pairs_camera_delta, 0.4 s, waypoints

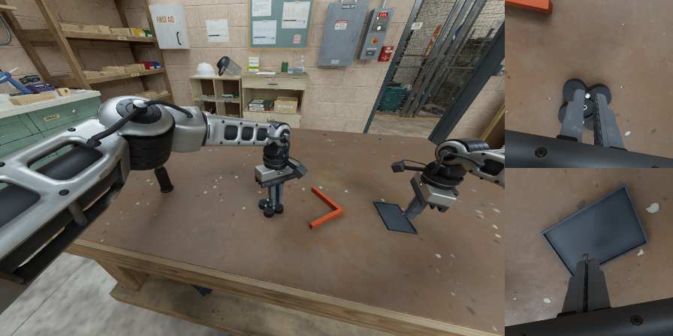R 468 135 498, 0 82 57, 44 -51 73, 2. L 72 98 520, 6 89 45, -91 24 -34, 12. Base. Camera 441, 0 -82 -57

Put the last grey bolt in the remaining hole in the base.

R: position x=-78 y=-3 z=-10 rotation rx=+1.2 ry=-10.2 rz=+7.1 grip=-2 | L: position x=-21 y=-9 z=-41 rotation rx=-1.3 ry=-15.4 rz=-16.6 | base forward=+0 left=+0 turn_left=+0.0
